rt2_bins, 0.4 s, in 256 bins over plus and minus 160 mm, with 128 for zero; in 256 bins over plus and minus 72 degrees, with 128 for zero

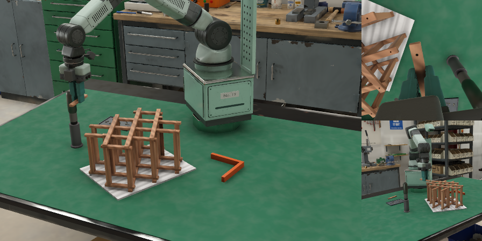R 566 138 248, 0 0 -100, 78 -62 0, 13. Camera 739 1894 896, -27 -88 -40, -95 31 -3

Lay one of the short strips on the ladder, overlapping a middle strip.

0 114 184 101 128 129 152 255
